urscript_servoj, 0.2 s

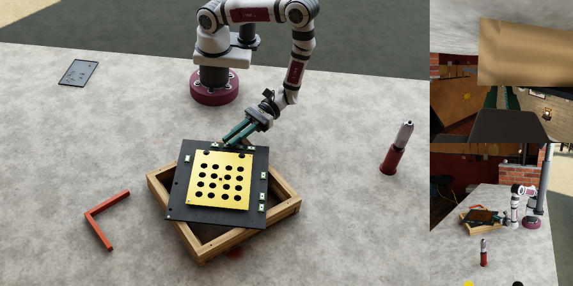R joints -62 62 123 -108 96 -22, 314 91 88, 75 -65 -14, 65 76 2, 13. Camera 1135 170 966, -67 -10 -73, -15 99 0
servoj([-1.0872, 1.0835, 2.1545, -1.8807, 1.6824, -0.3902])
rq_move(214)

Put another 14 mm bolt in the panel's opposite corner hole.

servoj([-1.0870, 1.0614, 2.1670, -1.8797, 1.6841, -0.4003])
rq_move(188)
